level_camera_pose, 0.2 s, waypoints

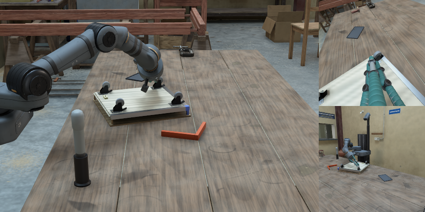R -31 558 1958, 4 52 85, 89 -41 21, 13. Base. Camera 649, 0 33 94, 100 1 0
R492639739504552585589459521013 B500500500

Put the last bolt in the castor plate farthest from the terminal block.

R493632740503563577589463527014
